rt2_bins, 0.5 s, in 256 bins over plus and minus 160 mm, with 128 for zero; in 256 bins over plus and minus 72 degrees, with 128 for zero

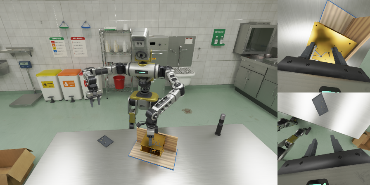R 430 -297 1047, 0 0 -100, 78 -63 0, 45. L 568 178 914, 2 1 -100, -99 -10 -2, 61. Base. Camera 1317 292 1650, -87 -23 -44, -25 97 0

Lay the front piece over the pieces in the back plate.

0 128 128 128 128 128 128 150 129 129 124 129 130 128 136 128 128 128
